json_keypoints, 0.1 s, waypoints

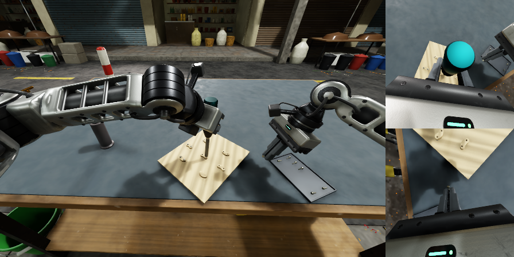R 438 -209 48, -1 34 -94, 98 21 7, 2. L 457 -28 140, 58 -41 -70, -57 -82 0, 35. Base. Camera 126 4 377, 80 4 -60, 5 -100 0
{"right": {"points": [438.5, -249.8, 160.4, 426.8, -211.0, 46.9, 448.7, -206.3, 48.5]}, "left": {"points": [387.3, 21.5, 224.6, 441.6, -50.0, 140.4, 472.9, -5.2, 140.3]}, "base": [0.0, 0.0, 0.000]}

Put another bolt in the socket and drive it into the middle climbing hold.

{"right": {"points": [439.6, -226.0, 154.4, 426.6, -156.6, 56.4, 451.9, -154.2, 58.2]}, "left": {"points": [388.4, 20.8, 222.4, 452.2, -35.9, 137.5, 463.6, -19.5, 137.4]}, "base": [-0.1, 0.0, 0.000]}
